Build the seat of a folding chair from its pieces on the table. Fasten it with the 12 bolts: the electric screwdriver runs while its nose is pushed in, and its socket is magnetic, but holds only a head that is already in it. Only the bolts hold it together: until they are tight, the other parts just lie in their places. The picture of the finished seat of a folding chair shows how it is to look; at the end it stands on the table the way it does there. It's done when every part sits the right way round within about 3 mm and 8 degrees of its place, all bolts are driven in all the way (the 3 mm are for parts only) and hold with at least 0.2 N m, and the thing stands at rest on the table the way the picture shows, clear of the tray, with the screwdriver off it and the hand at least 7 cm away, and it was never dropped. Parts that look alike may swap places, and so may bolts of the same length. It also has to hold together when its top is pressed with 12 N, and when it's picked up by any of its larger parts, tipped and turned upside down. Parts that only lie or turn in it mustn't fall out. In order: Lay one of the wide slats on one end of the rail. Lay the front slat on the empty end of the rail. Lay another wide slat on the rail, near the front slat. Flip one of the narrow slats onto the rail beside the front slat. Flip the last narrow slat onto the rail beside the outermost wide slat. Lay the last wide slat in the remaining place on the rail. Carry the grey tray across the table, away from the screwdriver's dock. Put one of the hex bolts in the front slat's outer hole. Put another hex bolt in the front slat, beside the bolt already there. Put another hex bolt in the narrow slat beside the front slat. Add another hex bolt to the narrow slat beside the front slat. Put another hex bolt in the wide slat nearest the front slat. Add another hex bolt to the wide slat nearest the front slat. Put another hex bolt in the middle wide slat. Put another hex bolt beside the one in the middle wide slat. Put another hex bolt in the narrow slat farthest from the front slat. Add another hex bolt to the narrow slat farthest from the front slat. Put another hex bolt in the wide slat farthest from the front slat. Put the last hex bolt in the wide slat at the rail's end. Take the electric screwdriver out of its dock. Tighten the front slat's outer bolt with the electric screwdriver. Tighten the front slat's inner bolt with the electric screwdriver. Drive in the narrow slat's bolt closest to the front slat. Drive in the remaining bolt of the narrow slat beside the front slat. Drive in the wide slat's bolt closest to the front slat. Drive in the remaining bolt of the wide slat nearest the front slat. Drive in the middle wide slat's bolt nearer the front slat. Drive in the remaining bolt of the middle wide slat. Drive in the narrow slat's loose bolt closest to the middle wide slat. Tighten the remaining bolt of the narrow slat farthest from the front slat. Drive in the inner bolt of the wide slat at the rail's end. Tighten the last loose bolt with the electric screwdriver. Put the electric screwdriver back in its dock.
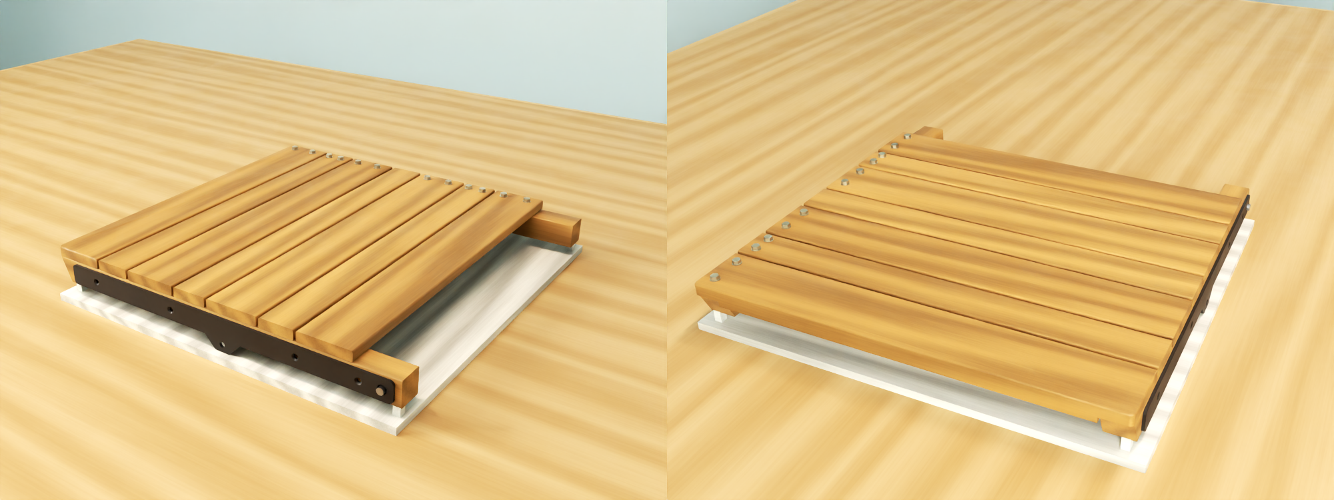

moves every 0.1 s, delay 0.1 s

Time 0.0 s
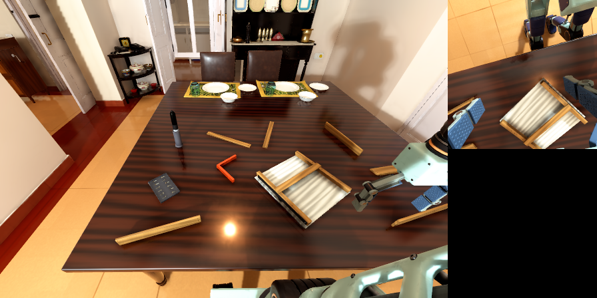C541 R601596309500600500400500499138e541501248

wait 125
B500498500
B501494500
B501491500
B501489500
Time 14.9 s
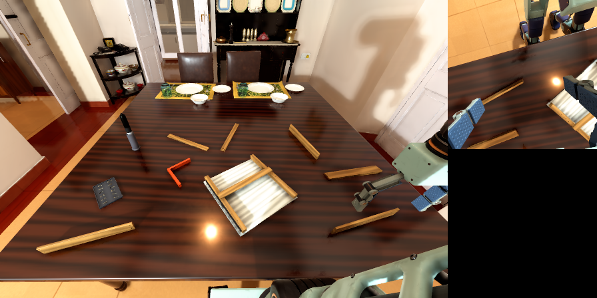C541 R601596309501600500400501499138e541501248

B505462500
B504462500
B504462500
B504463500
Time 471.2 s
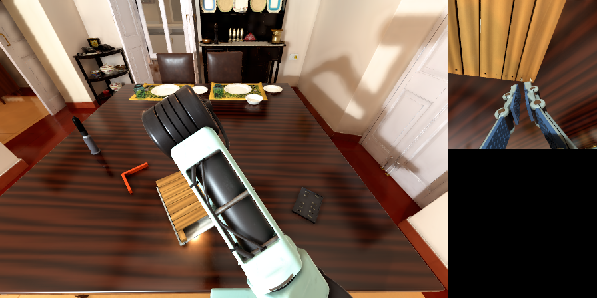C541 R486644408519593532413500550010e484537309

hold
hold
hold
hold
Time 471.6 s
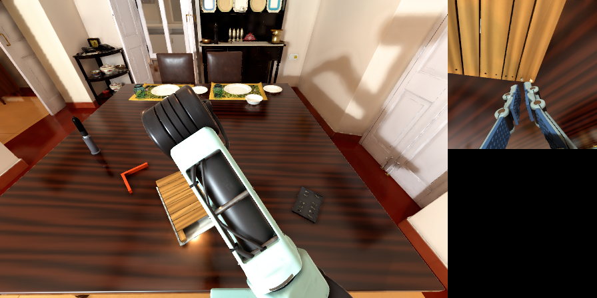C541 R486644408519593532413500550010e484537309

hold
hold
hold
hold
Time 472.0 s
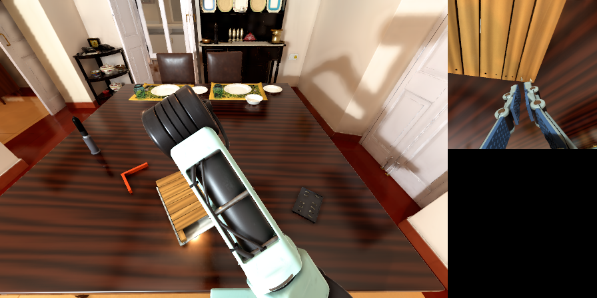C541 R486644408519593532413500550010e484537309

hold
hold
hold
hold
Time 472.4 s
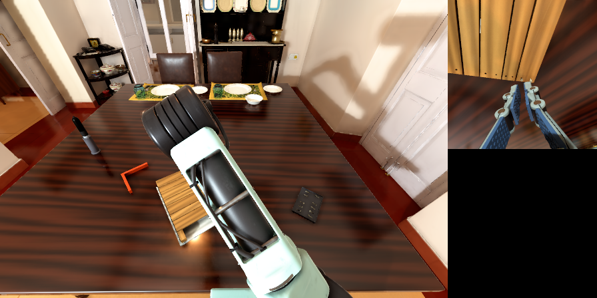C541 R486644408519593532413500550010e484537309

hold
hold
hold
hold
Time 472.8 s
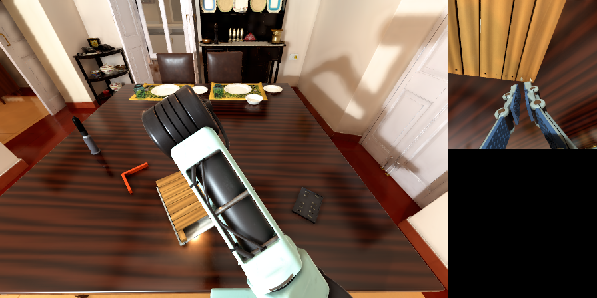C541 R486644408519593532413500550010e484537309

hold
hold
hold
hold
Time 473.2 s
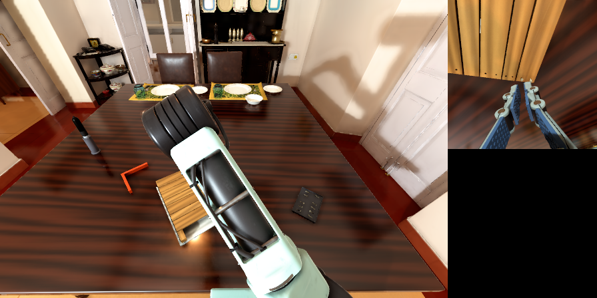C541 R486644408519593532413500550010e484537309

hold
hold
R500499500
R503495498500501501500
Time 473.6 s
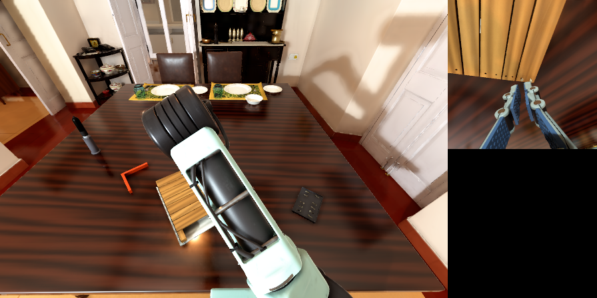C541 R486644408519593532413500550010e484537309

R508491495501503503500
R519494489502506508500
R530501483503510512500
R539505478504513516500
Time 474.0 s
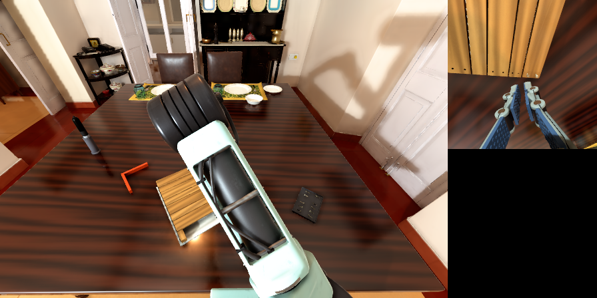C541 R493642404512593534419490557010e491529306

R544506475503515518500
R545505474502515519500
R543505474502515519500
R541504476501514518500e562483498
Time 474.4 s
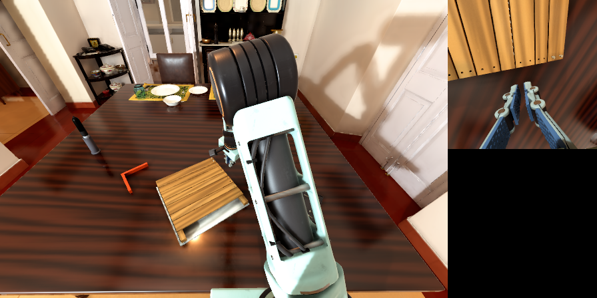C541 R512645393494592538439467572010e516517305

R543504476500513518500e559488496
R540504477499512517500
R539504478499512517500
R538504479498512517500
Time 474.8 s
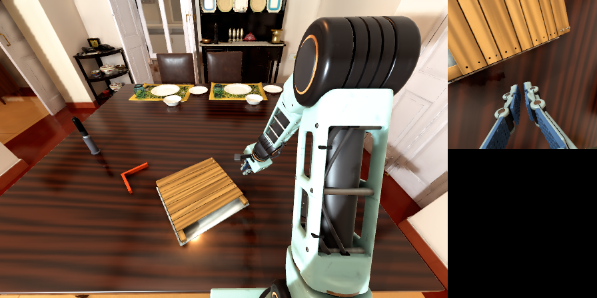C541 R529647383478589540465454582010e541513303

R542505477498513519500
R545506474497514520500
R546506474496514520500
R545506474495513520500
